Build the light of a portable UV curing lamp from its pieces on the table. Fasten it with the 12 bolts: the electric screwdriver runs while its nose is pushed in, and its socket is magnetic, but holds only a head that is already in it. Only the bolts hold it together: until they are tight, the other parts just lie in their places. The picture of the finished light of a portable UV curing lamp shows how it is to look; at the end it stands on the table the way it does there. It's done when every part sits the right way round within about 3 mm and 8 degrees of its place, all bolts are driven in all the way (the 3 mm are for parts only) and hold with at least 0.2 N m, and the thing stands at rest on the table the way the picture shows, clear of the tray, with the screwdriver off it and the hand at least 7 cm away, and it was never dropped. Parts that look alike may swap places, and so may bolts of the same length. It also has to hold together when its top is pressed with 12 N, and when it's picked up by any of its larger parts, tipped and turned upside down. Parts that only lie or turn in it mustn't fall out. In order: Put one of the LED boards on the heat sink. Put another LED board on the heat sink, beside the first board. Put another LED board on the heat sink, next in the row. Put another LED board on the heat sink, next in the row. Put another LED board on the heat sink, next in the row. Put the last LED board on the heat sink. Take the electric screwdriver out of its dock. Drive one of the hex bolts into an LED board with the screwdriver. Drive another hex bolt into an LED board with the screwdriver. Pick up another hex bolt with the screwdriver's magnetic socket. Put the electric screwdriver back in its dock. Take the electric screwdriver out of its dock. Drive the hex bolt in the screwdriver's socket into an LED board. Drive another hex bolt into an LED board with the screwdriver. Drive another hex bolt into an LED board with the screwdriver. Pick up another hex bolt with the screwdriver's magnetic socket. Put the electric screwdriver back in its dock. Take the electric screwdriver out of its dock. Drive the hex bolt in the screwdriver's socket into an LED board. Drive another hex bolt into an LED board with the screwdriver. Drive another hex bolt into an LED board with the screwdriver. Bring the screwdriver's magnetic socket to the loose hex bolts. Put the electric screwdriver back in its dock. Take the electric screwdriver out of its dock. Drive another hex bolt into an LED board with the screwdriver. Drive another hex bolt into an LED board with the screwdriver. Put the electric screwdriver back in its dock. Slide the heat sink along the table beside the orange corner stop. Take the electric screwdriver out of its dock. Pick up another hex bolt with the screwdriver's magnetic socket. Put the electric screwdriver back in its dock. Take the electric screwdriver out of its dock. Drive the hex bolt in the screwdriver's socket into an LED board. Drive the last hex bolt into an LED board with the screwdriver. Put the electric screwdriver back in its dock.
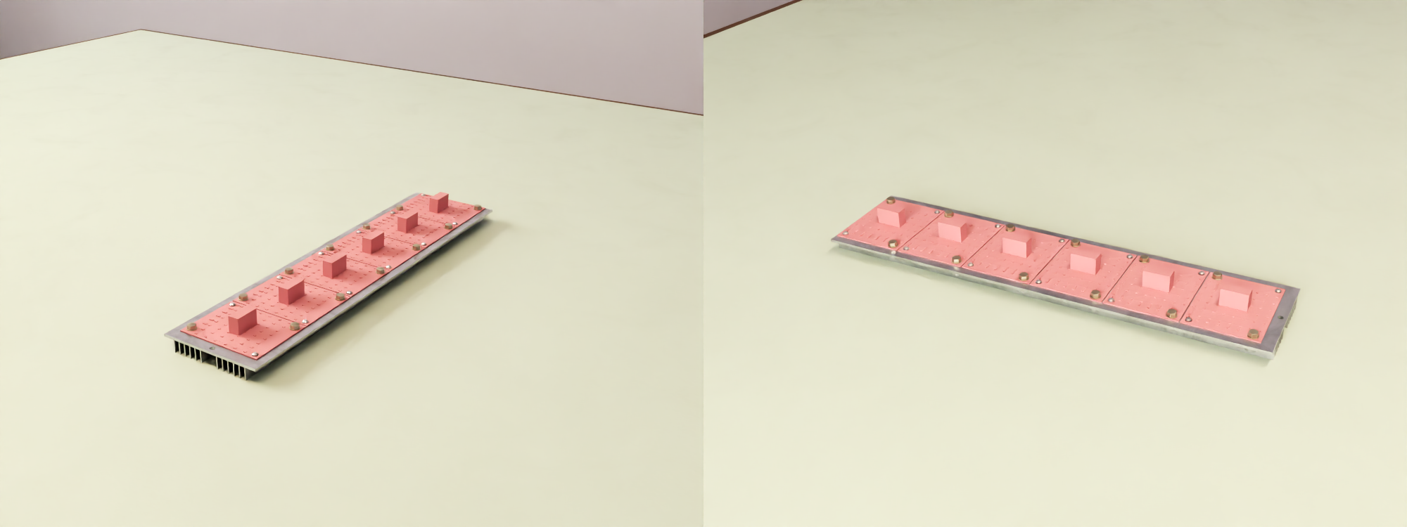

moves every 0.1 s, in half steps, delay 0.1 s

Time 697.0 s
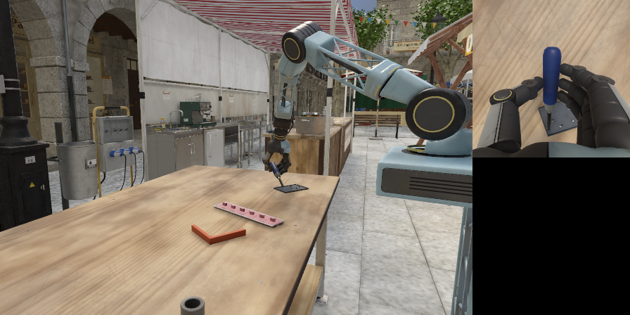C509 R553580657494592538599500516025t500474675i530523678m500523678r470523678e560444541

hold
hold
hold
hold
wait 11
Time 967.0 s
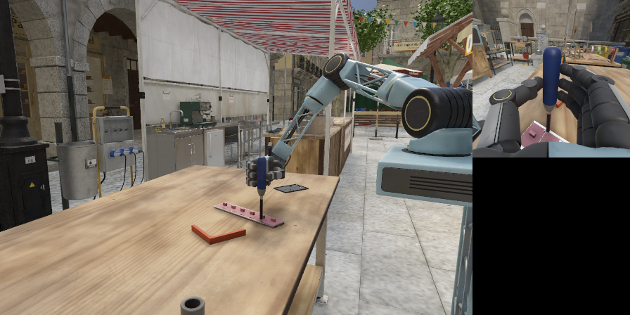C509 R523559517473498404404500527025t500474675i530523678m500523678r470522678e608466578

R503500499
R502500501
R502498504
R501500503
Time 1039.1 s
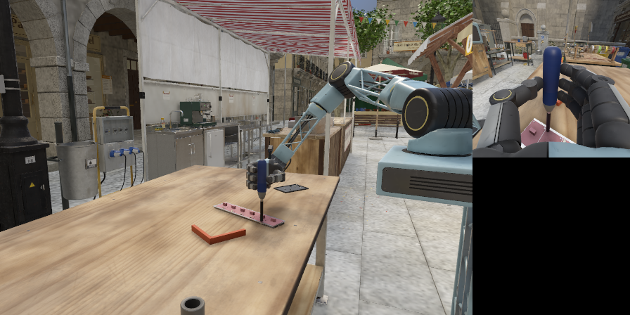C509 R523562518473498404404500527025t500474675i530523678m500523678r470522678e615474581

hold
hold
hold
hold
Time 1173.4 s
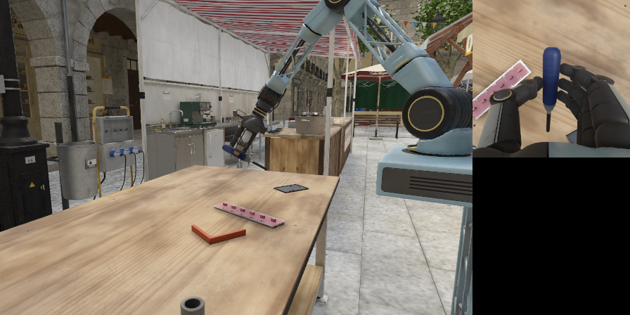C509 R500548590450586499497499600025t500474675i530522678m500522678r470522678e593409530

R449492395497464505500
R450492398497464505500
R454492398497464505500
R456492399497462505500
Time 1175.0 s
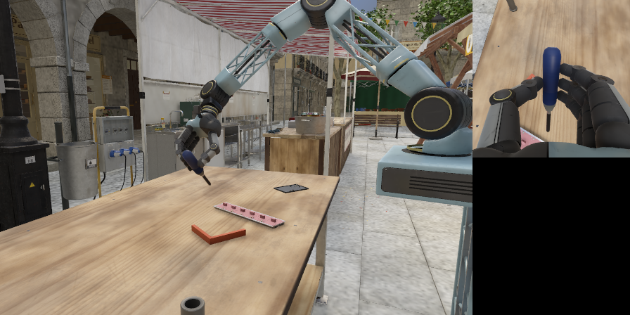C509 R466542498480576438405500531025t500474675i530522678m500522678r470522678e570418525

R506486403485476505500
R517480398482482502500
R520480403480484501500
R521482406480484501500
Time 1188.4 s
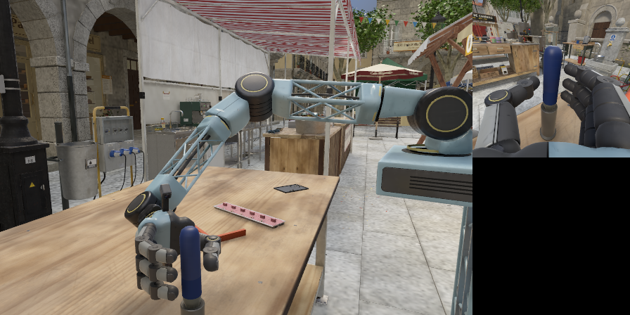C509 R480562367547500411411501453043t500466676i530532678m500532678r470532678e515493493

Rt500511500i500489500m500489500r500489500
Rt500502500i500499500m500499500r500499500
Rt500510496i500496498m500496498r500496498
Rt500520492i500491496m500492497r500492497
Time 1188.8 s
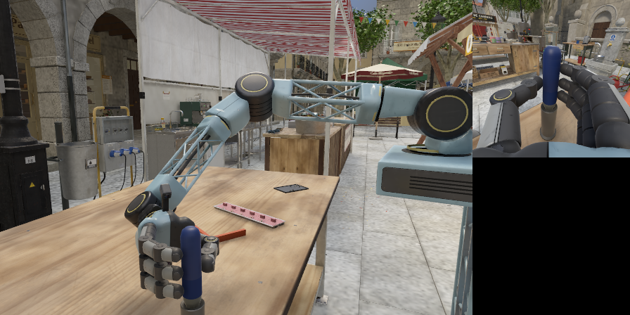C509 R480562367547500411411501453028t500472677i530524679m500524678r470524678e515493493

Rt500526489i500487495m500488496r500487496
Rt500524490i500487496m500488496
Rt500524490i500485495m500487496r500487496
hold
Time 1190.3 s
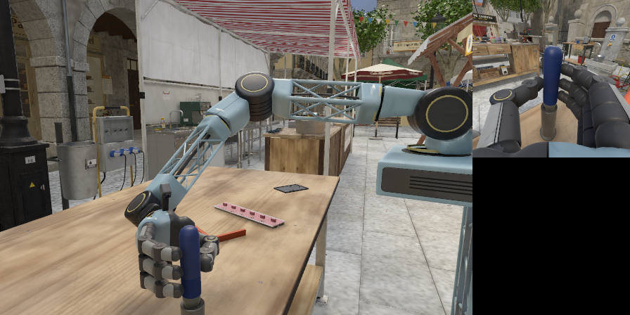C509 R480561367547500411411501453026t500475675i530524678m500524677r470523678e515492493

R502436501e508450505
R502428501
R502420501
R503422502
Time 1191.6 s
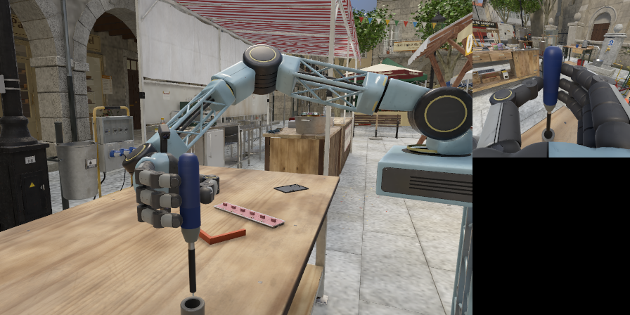C509 R481533366547500411411501453025t500475675i530524678m500524677r470523677e520472496

hold
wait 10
Rm500487496
hold
hold
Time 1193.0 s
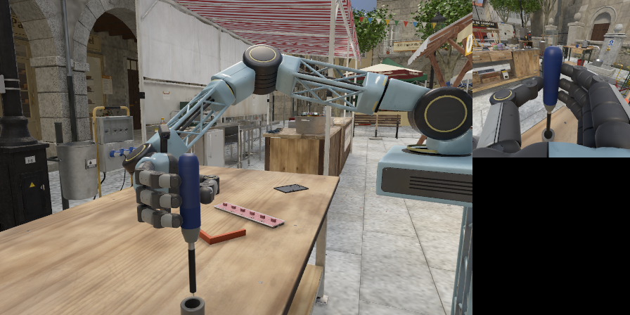C509 R481533366547500411411501453025t500475675i530524678m500524677r470523677e520472496

hold
hold
hold
hold
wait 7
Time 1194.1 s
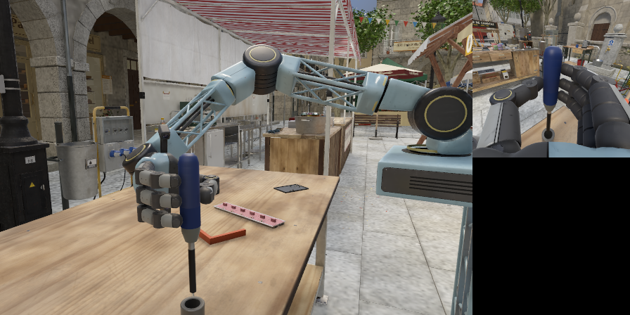C509 R481533366547500411411501453025t500475675i530524678m500523677r470523677e520472496

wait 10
Rt500523491
hold
hold
hold
hold
hold
hold
hold
hold
hold
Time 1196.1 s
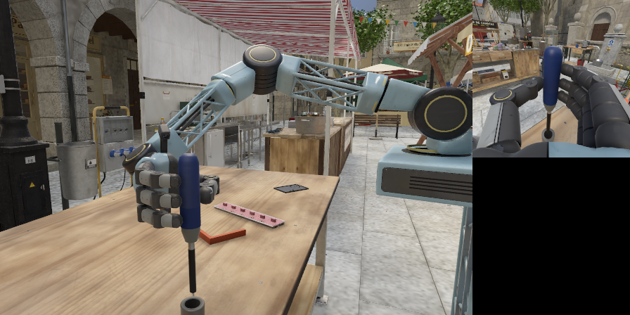C509 R481533366547500411411501453025t500475675i530524678m500523677r470523677e520472496

hold
hold
hold
hold
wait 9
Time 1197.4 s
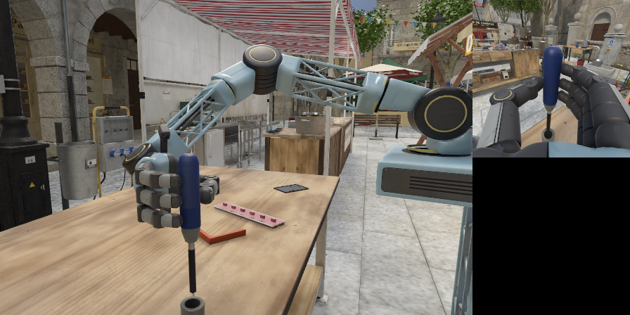C509 R481533366547500411411501453025t500475675i530524678m500523677r470523677e520472496

hold
hold
hold
hold
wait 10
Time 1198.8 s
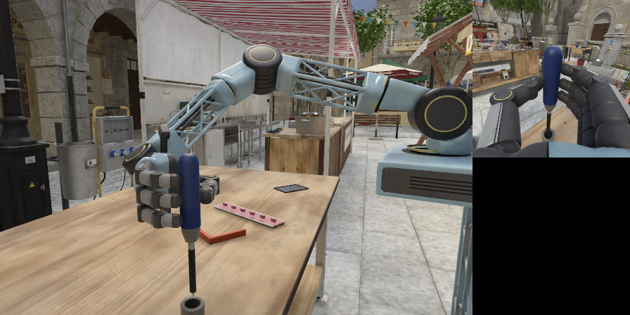C509 R481533366547500411411501453025t500475675i530524678m500523677r470523677e520472496

hold
hold
hold
hold
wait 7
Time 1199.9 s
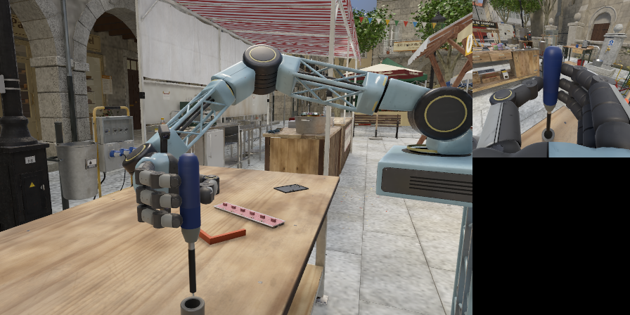C509 R481533366547500411411501453025t500475675i530524678m500523677r470523677e520472496

hold
hold
hold
hold
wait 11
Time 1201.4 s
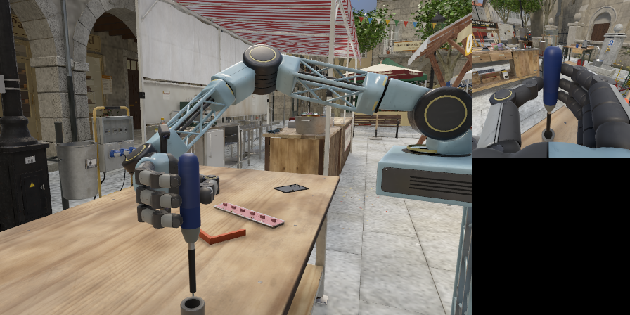C509 R481533366547500411411501453025t500475675i530524678m500523677r470523677e520472496

hold
hold
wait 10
R501496503
R502496504
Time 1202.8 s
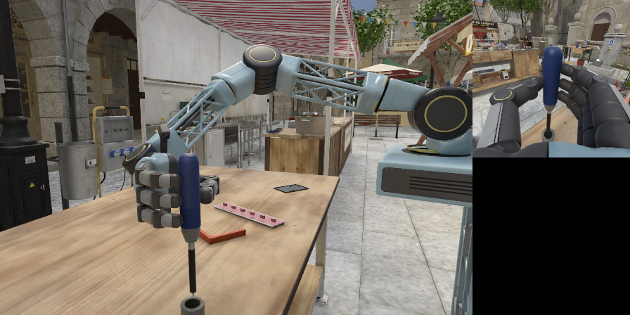C509 R481533366547500411411501453025t500475675i530524678m500523677r470523677e520472496

R504496512500502500500
R512498529
R520498554500504500500
R529502576500508500500
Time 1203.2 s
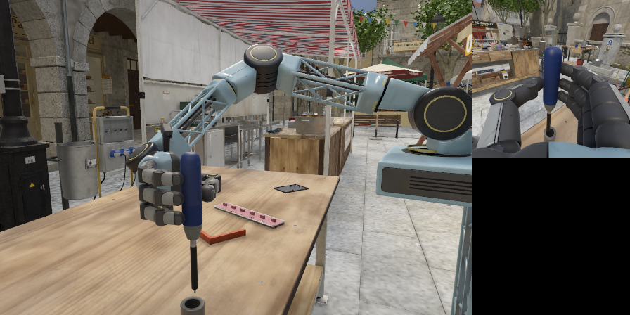C509 R482533369546500411411501454025t500475675i530524678m500523677r470523677e521471499

R535508592500512500500e544472582
R536514602500514500500
R535516604500516500500
R535516604500516500500
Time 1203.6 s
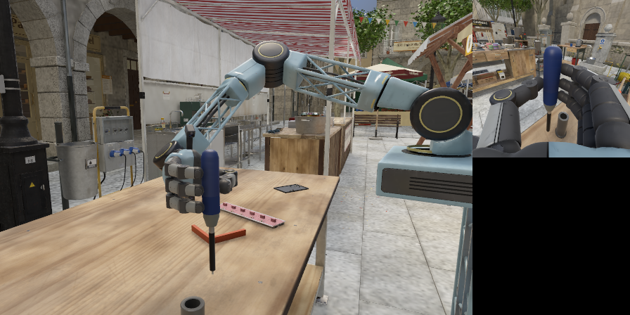C509 R488535388538500407407501462025t500475675i530524678m500523677r470523677e530466516

R537516603500516500500
R540518603500516500500e562482577
R542518604500514500500
R539518605500514500500i500485495
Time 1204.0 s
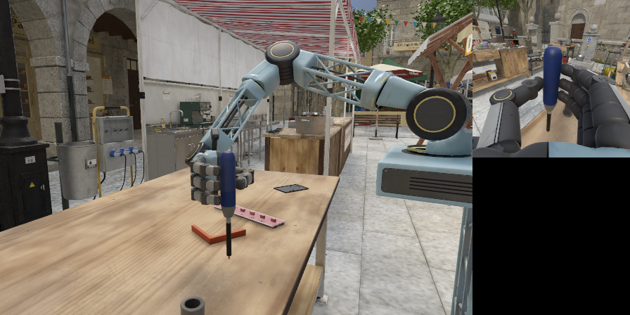C509 R496539410525500403403501475025t500475675i530523678m500523677r470523677e544462535

R536516605500516500500
R536516605500516500500
R536516605499516502500
R537514603499516502500e574490551
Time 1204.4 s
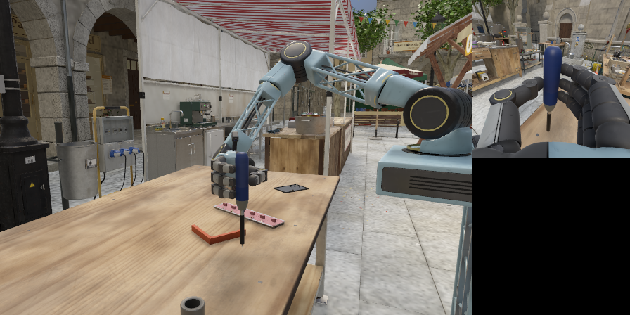C509 R504543433512500401401501488025t500475675i530523678m500523677r470523677e560460551

R538512602500516500500
R538508602500514500500
R537506603500514500500
R536506605500516500500
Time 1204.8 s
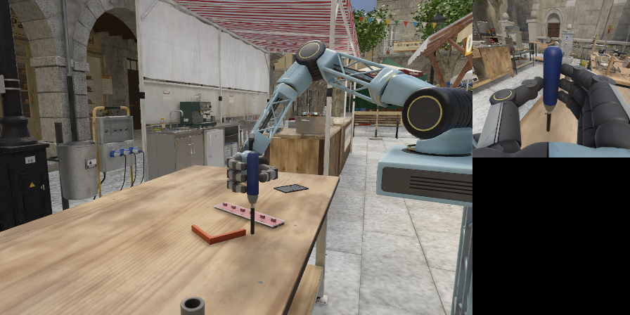C509 R512546455499500400400500501025t500475675i530523678m500523677r470523677e577457562

R538504606500516500500m500487496
R536504605500516500500
R535502604500516500500
R535502604500516500500e568490516
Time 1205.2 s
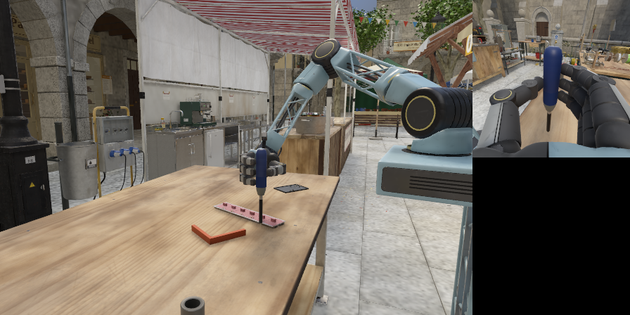C509 R519547479486501401401500514025t500475675i530523678m500523677r470523677e595455569

R536504602500516500500
R537506601498516499500
R536510598497514501500
R535516592499514502500
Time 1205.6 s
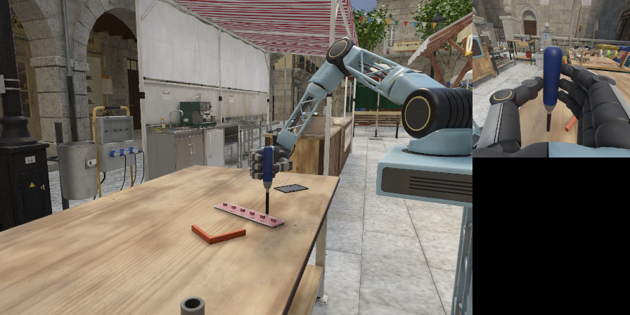C509 R527548501474500403403500526025t500475675i530523678m500523677r470523677e611453573

R529522579500512500500
R522526565500508500500
R514528548500504500500
R509526530500502500500
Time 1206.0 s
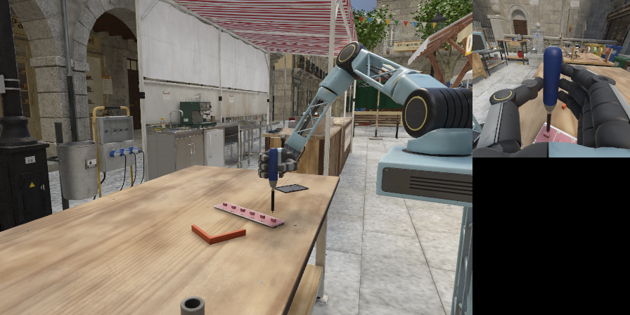C509 R533552519465500406406500535025t500475675i530523678m500523677r470523677e621456576

R508518517500502500500
R503510509
R501504506
hold
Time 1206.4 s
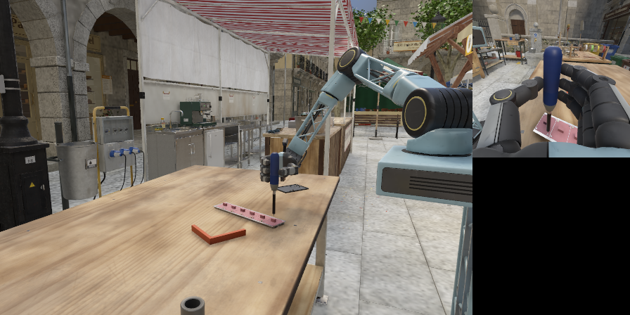C509 R535557524464500407407500536025t500475675i530523678m500523677r470523677e622460578

hold
hold
hold
hold
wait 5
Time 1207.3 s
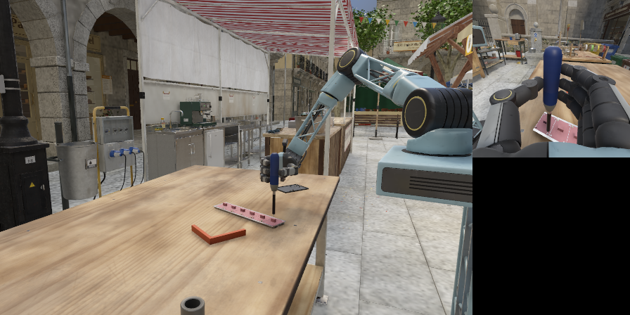C509 R535557524464500407407500536025t500475675i530523678m500523677r470523677e622460578

hold
hold
Rt500522492
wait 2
Rt500523491
hold
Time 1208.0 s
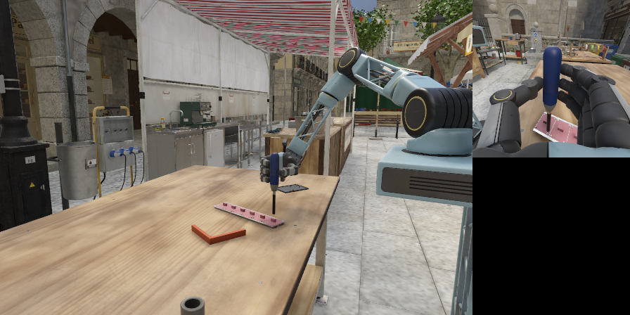C509 R535557524464500407407500536025t500474675i530523677m500523677r470523677e622460578

hold
hold
hold
hold
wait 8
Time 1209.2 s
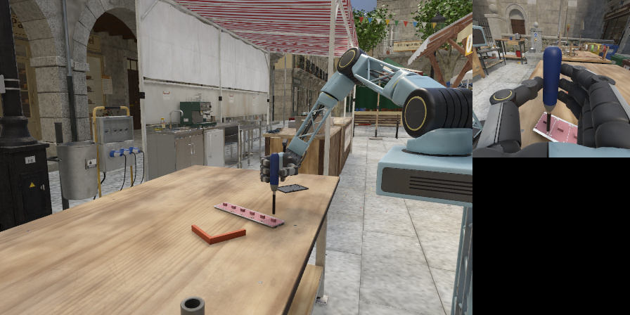C509 R535557524464500407407500536025t500474675i530523677m500523677r470523677e622460578

hold
hold
hold
hold
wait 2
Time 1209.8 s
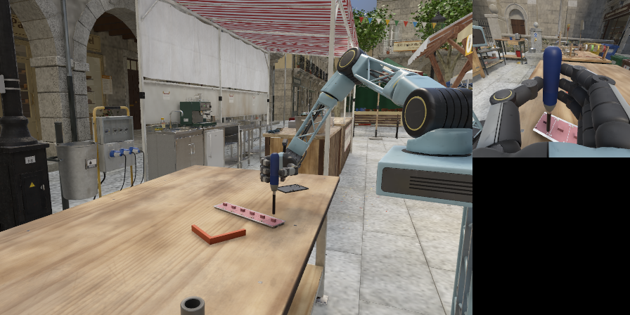C509 R535557524464500407407500536025t500474675i530523677m500523677r470523677e622460578

hold
hold
hold
hold
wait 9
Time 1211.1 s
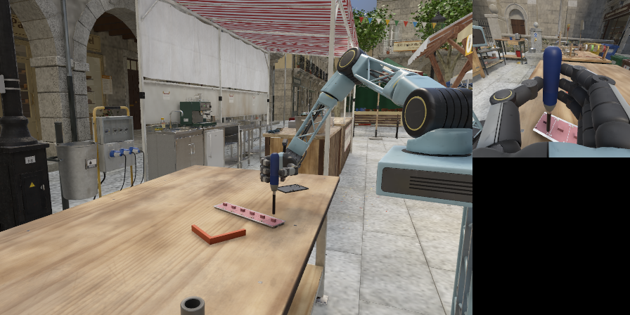C509 R535557524464500407407500536025t500474675i530523677m500523677r470523677e622460578

hold
hold
hold
hold
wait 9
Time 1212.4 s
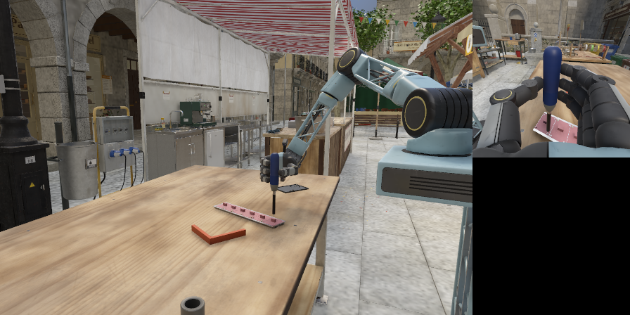C509 R535557524464500407407500536025t500474675i530523677m500523677r470523677e622460578

hold
Rr500487496
hold
hold
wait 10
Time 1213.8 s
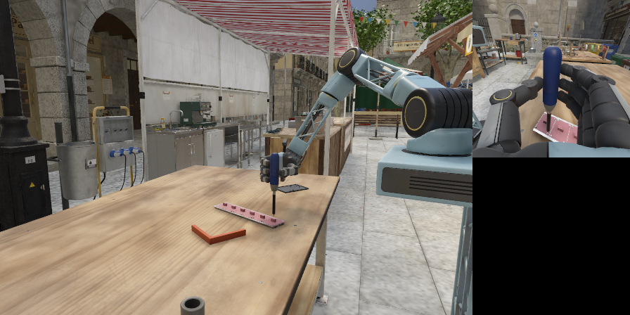C509 R535557524464500407407500536025t500474675i530523677m500523677r470523677e622460578

hold
hold
hold
hold
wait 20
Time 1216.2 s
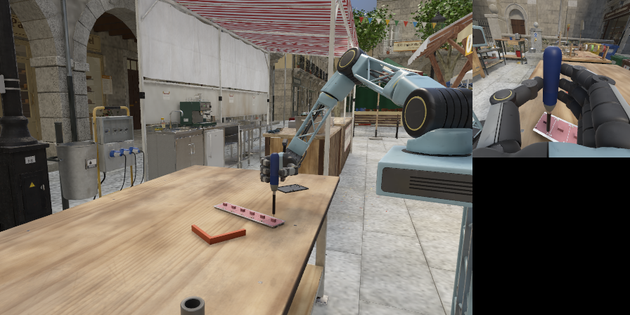C509 R535557524464500407407500536025t500474675i530523677m500523677r470523677e622460578

hold
hold
hold
hold
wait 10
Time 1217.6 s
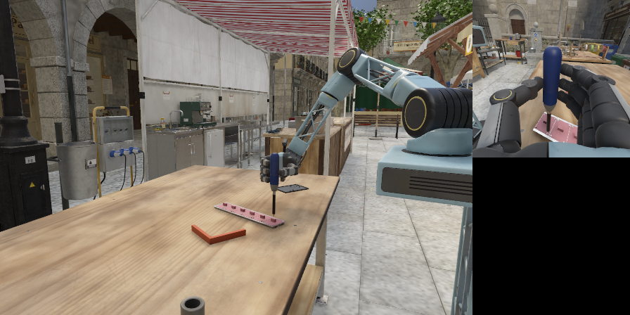C509 R535557524464500407407500536025t500474675i530523677m500523677r470523677e622460578

hold
hold
hold
hold
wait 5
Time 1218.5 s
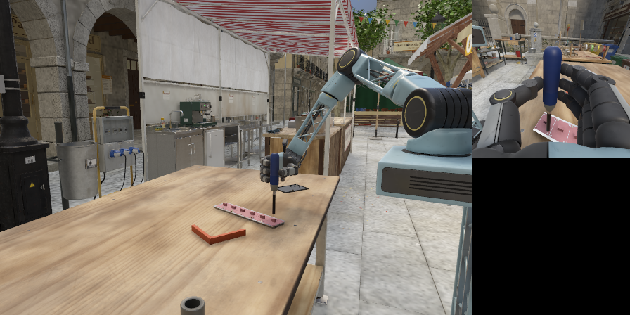C509 R535557524464500407407500536025t500474675i530523677m500523677r470523677e622460578

hold
hold
hold
hold
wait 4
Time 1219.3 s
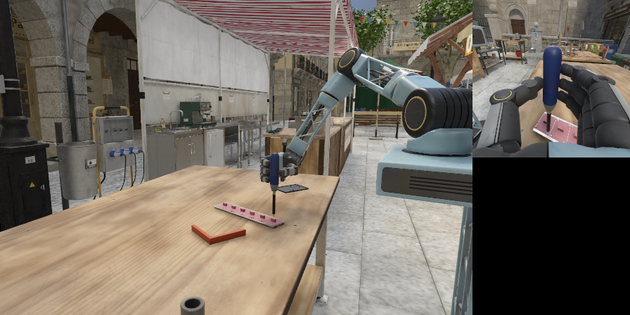C509 R535557524464500407407500536025t500474675i530523677m500523677r470523677e622460578

hold
hold
hold
hold
hold
Rt500524491
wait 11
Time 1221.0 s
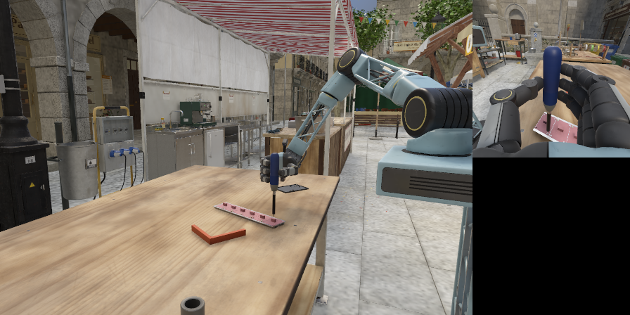C509 R535557524464500407407500536025t500474675i530523677m500523677r470523677e622460578

hold
hold
hold
hold
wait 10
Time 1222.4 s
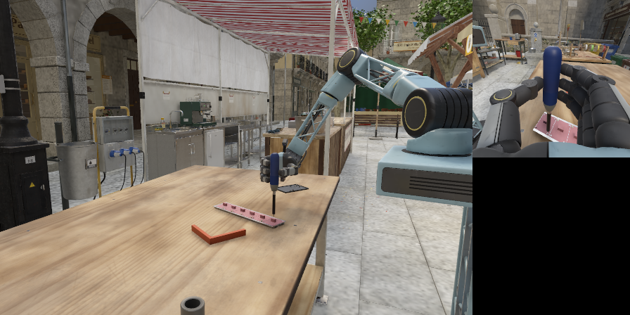C509 R535557524464500407407500536025t500474675i530523677m500523677r470523677e622460578

hold
hold
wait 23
R502500501
R502502501
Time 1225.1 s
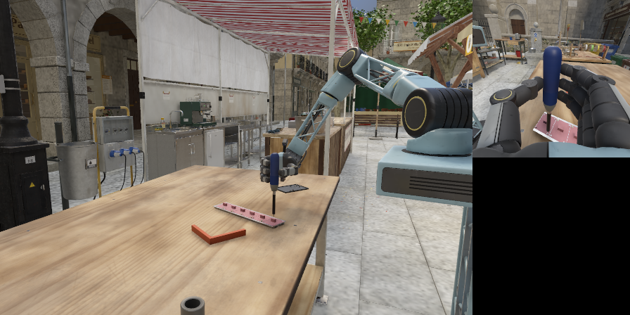C509 R535557524464500407407500536025t500474675i530523677m500523677r470523677e622460578

R502506501
R501506498
R501506498
R500506500
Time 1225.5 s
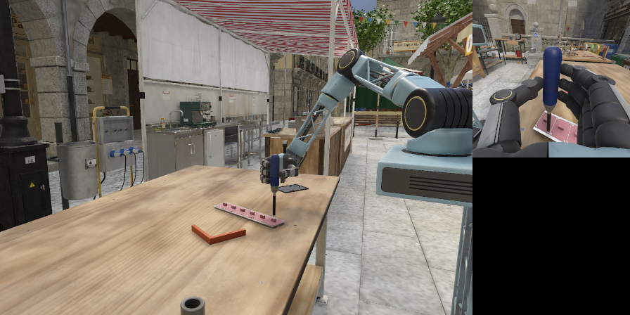C509 R535558524464500407407500536025t500474675i530523677m500523677r470523677e622461578

R502506501
R500506500
R501504498
R500504500
